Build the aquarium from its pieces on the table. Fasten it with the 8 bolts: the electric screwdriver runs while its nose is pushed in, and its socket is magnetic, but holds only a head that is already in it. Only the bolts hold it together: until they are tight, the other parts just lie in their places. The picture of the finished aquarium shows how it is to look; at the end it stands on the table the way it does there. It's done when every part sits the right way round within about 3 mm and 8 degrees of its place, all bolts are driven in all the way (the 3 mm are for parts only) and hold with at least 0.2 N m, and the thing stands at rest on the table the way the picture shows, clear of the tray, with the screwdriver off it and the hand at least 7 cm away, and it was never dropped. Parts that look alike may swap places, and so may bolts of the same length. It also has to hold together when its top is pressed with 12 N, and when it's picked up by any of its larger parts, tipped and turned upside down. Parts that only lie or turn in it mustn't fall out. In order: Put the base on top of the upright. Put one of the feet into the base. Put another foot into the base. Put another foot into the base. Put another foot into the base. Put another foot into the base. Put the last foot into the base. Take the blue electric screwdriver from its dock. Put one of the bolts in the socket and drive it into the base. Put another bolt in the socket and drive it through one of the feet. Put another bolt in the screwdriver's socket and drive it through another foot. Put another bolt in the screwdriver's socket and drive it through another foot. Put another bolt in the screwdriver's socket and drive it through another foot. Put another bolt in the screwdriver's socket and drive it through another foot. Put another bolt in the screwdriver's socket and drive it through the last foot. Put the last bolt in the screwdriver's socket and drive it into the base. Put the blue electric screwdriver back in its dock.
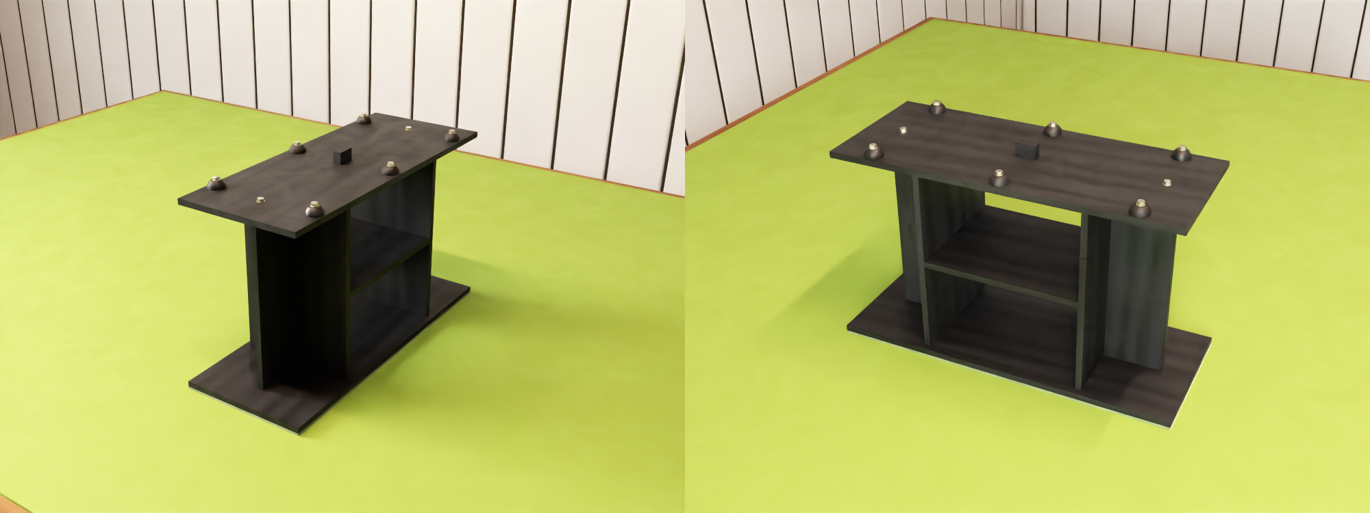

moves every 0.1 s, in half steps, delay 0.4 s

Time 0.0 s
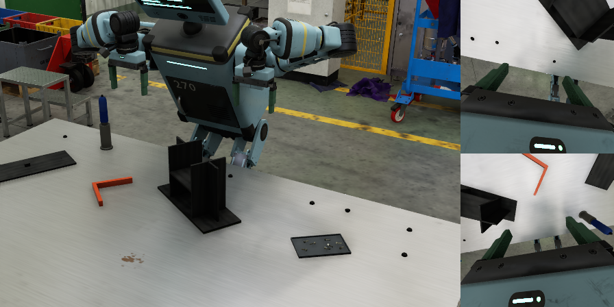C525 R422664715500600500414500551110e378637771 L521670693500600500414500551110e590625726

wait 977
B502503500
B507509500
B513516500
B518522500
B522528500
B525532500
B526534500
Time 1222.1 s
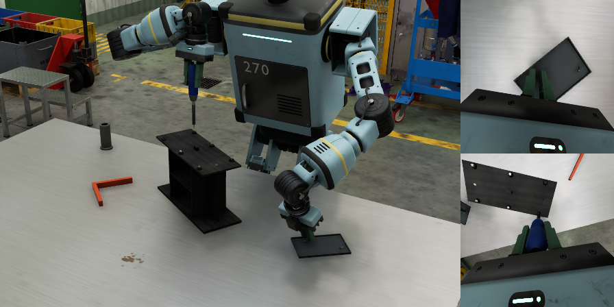C525 R473655701492599489418500557029e416632741 L558738618530590532574500433009e600653637

hold
hold
hold
hold
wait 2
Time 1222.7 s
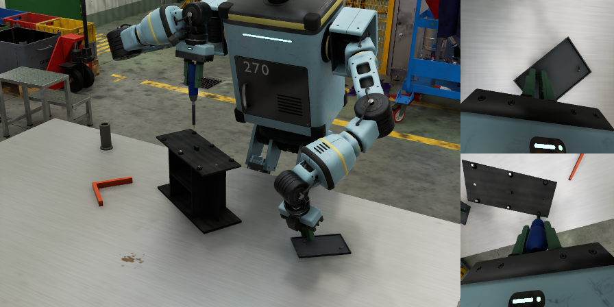C525 R473655701492599489418500557029e416632741 L558738618530590532574500433009e600653637

hold
hold
hold
hold
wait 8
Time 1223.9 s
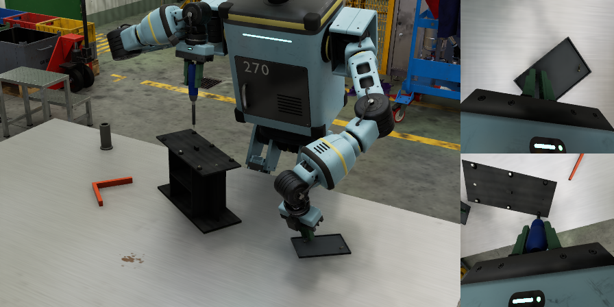C525 R473655701492599489418500557029e416632741 L558738618530590532574500433009e600653637

hold
hold
hold
hold
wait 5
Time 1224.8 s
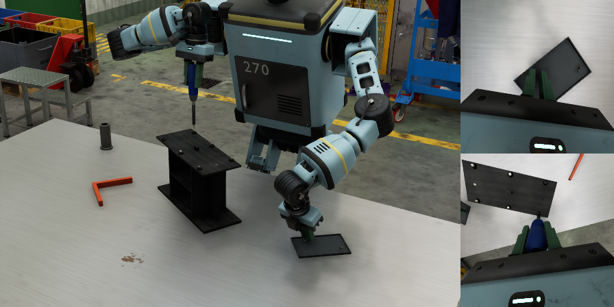C525 R473655701492599489418500557029e416632741 L558738618530590532574500433009e600653637

hold
hold
hold
hold
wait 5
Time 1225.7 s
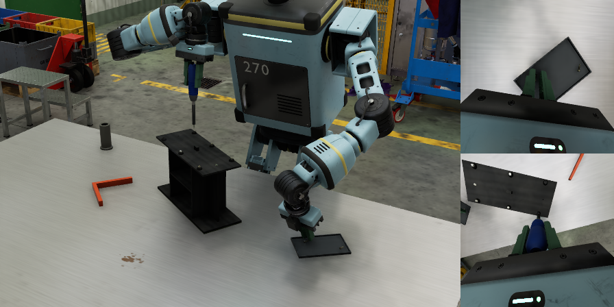C525 R473655701492599489418500557029e416632741 L558738618530590532574500433009e600653637

hold
hold
hold
hold
hold
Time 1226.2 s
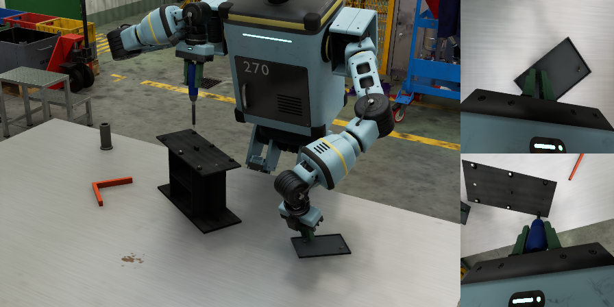C525 R473655701492599489418500557029e416632741 L558738618530590532574500433009e600653637

hold
hold
hold
hold
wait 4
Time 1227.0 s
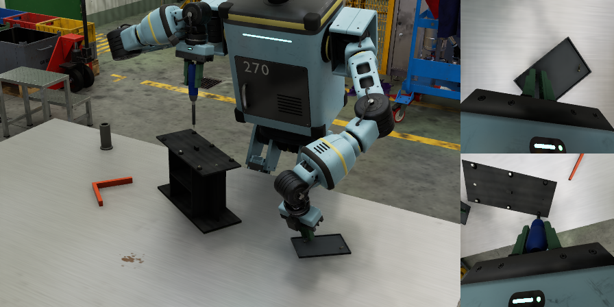C525 R473655701492599489418500557029e416632741 L558738618530590532574500433009e600653637

hold
hold
hold
hold
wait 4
